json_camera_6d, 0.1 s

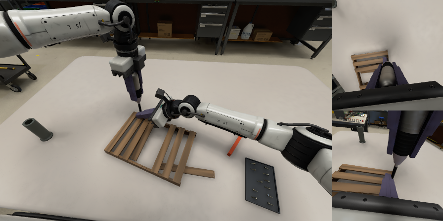R -120 22 604, -76 14 64, 39 -69 61, 0. L -115 -65 530, 0 67 75, 39 -69 61, 36. Base. Head 6 48. Camera 510, 0 -67 -74
{"right": {"position": [-0.120, 0.022, 0.604], "rotation": [-0.523, -0.710, -0.471, 0.389, -0.691, 0.609], "gripper": 0.000}, "left": {"position": [-0.115, -0.065, 0.530], "rotation": [-0.921, -0.289, 0.260, 0.389, -0.687, 0.613], "gripper": 0.036}, "base": [0.000, 0.000, 0.000], "head": [0.111, 0.838]}

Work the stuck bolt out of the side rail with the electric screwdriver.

{"right": {"position": [-0.113, 0.041, 0.623], "rotation": [-0.568, -0.705, -0.424, 0.393, -0.685, 0.613], "gripper": 0.000}, "left": {"position": [-0.117, -0.062, 0.529], "rotation": [-0.921, -0.287, 0.264, 0.390, -0.707, 0.590], "gripper": 0.000}, "base": [0.000, 0.000, 0.000], "head": [0.112, 0.838]}
